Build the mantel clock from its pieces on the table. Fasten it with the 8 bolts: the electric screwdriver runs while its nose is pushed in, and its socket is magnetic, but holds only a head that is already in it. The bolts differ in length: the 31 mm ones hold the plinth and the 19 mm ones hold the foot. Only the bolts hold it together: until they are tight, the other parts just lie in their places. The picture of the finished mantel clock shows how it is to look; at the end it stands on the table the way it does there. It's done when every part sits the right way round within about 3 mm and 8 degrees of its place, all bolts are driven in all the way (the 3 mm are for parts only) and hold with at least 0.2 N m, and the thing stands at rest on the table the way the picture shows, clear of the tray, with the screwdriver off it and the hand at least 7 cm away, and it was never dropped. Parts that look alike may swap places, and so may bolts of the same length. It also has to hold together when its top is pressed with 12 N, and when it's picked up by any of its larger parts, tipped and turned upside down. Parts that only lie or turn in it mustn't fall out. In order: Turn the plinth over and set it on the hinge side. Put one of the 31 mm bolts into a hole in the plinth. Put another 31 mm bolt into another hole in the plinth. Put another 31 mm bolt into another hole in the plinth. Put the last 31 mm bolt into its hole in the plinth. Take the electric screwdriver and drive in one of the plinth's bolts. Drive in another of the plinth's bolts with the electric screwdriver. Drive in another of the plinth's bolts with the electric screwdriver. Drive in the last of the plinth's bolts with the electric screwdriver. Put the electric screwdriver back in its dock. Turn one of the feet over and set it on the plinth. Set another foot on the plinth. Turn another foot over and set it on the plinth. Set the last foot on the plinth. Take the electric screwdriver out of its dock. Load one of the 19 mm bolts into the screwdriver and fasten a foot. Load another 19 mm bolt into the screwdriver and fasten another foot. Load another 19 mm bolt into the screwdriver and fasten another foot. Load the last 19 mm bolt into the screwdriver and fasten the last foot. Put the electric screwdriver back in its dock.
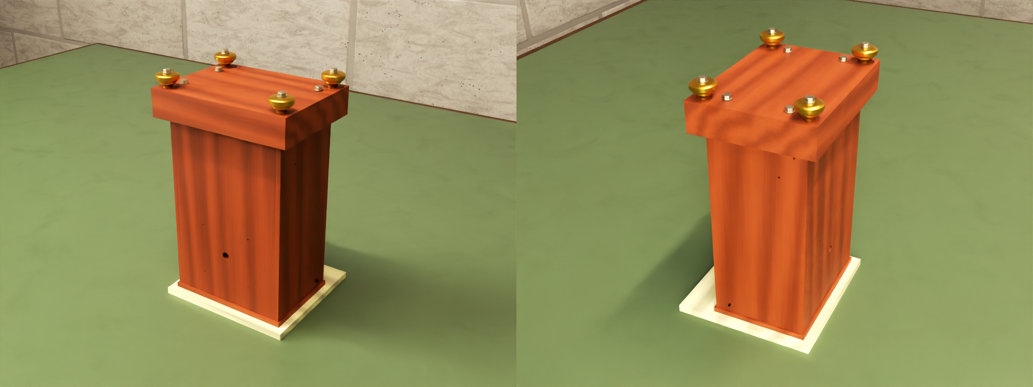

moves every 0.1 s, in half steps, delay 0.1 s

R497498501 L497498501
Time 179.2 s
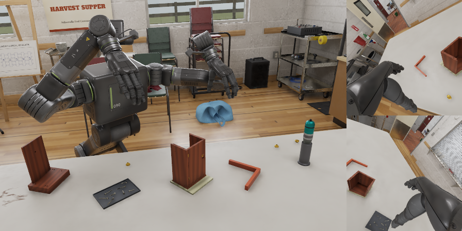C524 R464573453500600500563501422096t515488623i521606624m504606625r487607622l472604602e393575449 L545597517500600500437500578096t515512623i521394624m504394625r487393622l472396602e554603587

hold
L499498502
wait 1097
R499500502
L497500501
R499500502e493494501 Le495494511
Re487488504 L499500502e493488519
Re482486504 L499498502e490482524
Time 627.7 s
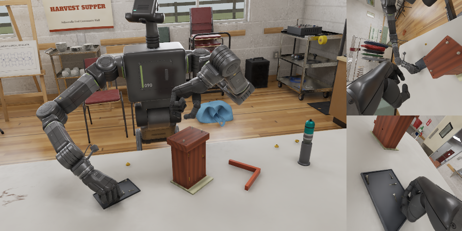C524 R438669440511599495592488464000t518541604i519554606m506543565r490540558l479540553e368612512 L503592443472586457584500446003t518466606i518440608m506456574r490460566l478461560e562591505

Ri501496498m500501498
Rt501504499r499501499l500501499
Rm500501499l500501499
Rm500501499r499501499
Rr500502499
Rt500503499
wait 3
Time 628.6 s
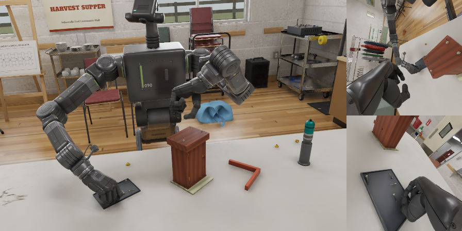C524 R438668440511599495592488464000t518541604i519554606m506545563r490543556l478542551e368612512 L502593443472586457584500446003t518466606i518440608m506456574r490460566l478461560e562591505

Re533576524
R501502503
R495500504
R498494504t500501500i500498500m500500501
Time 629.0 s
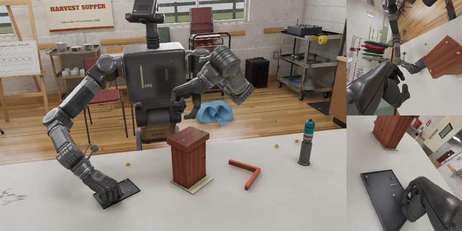C524 R439668440512599495592488464000t518541604i519554606m506545563r490543556l478542551e372620515 L503593443472586457584500446003t518466606i518440608m506456574r490460566l478461560e562591505

R501484503m500500502r500499502l500499501
R501480503500500500500m500499503l501499502
R501482503t500503499i500497498r500499502
Ri501496498
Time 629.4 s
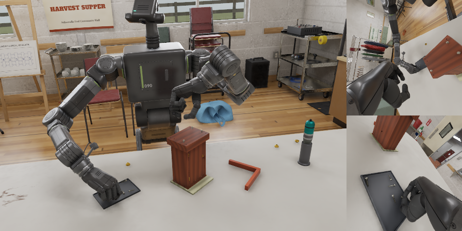C524 R438666440511599496592488464000t518541605i519554607m506544565r490542558l479541552e371620515 L502592443472586457584500446003t518466606i518440608m506456574r490460566l478461560e562591505

R502494501t501504498
Rt501505498i501495498m500501499r500501499l500500499
Ri501495497m500501498r500501498l500501499
hold
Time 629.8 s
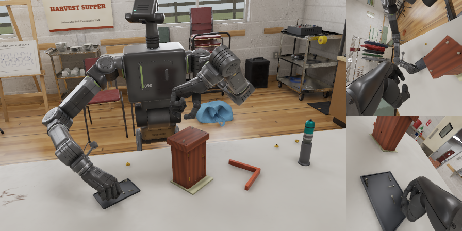C524 R438665440511599496592488464000t518541605i519553607m506545565r490542558l479541552e371620515 L502592443472586457584500446003t518466606i518440608m506456574r490460566l478461560e562591505

Rm500500498l500501499
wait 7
Rt501505497
hold
Ri500495497
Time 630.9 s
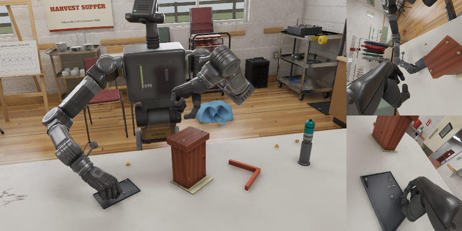C524 R438665440511599496592488464000t518541605i520553608m506545563r490543556l478542551e371620515 L502593443472586457584500446003t518466606i518440608m506456574r490460566l478461560e562591505

hold
hold
hold
hold
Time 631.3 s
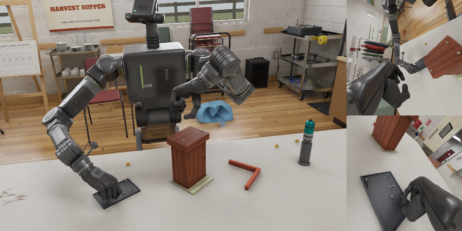C524 R438665440511599496592488464000t518541605i519553607m506545563r490543556l478542551e371620515 L502593443472586457584500446003t518466606i518440608m506456574r490460566l478461560e562591505

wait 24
R502494501
R502490501
R500482504500504500500
R497474510500514500500
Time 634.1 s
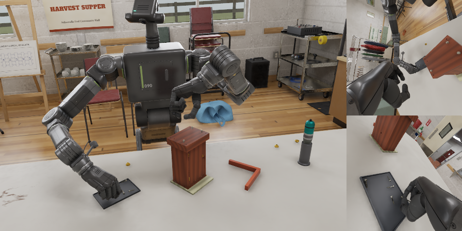C524 R439664440511599496592488463000t518541605i519553607m506545563r490543556l478542551e371620515 L502593443472586457584500446003t518466606i518440608m506456574r490460566l478461560e562591505

R494474515500524500500
R490480520502530501500
R489486521502534501500
R491492522500536500500
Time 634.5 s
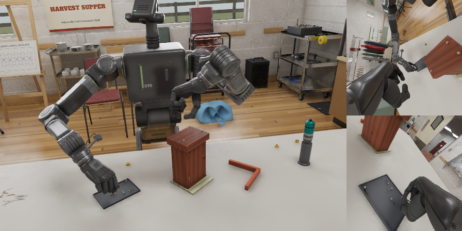C524 R437660443510599495584489447000t518541605i519553607m506545563r490543556l478542551e366617519 L502592443472586457584500446003t518466606i518440608m506456574r490460566l478461560e562591505

R493494523500534500500
R493496523502534501500
R494496521502534501500
R494498520502534501500
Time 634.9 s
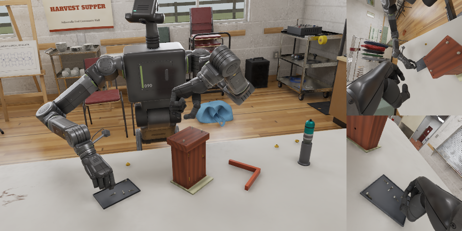C524 R435659447508599493567489427000t518541605i519553607m506545563r490543556l478542551e361617525 L502593443472586457584500446003t518466606i518440608m506456574r490460566l478461560e562591505

R493498519502536501500
R493500519502536501500t500505497
R494500520502534501500
R494500520500534500500
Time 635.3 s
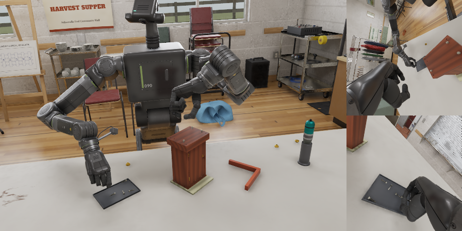C524 R433659451506600492546490412000t518541605i519553607m506545563r490543556l478542551e360619529 L502593443472586457584500446003t518466606i518440608m506456574r490460566l478461560e562591505

R493500519500536500500
R494502520502536501500
R495502518502534501500
R494504517502534501500
